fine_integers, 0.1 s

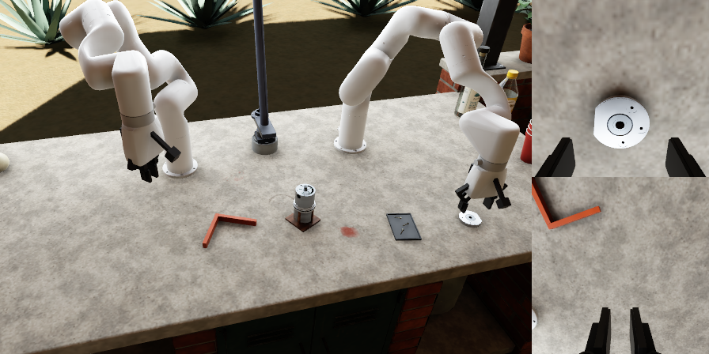R 431 -411 270, 0 0 -100, 72 -69 0, 17. L 551 527 68, 1 0 -100, -3 -100 0, 78. Camera 1367 -335 930, -77 19 -61, 24 97 0
43055,-41111,27017,-28860,-12383,36,1700,55112,52714,6766,-31378,545,-100,7785

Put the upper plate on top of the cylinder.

43051,-41120,27025,-28863,-12384,35,1700,55089,52616,6866,-31310,2187,-102,7786
